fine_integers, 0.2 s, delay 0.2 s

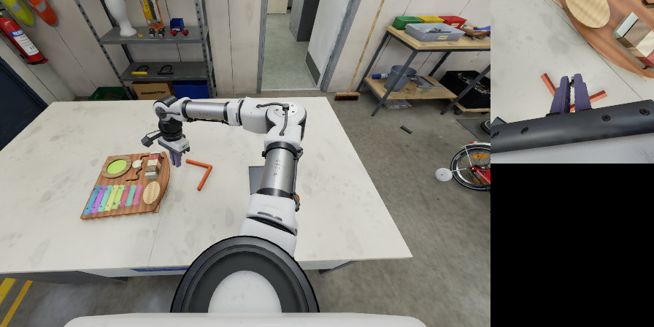R 680 266 133, -18 13 -97, 54 84 1, 8. Base. Head 0 52. Camera 245 0 685, 62 0 -79, 0 -100 0
68011,26582,13331,-8250,-28042,-1109,813,0,0,0,-6,9070

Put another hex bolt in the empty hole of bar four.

65191,35913,13103,-6079,-30511,-267,540,7,16,1,-21,9071
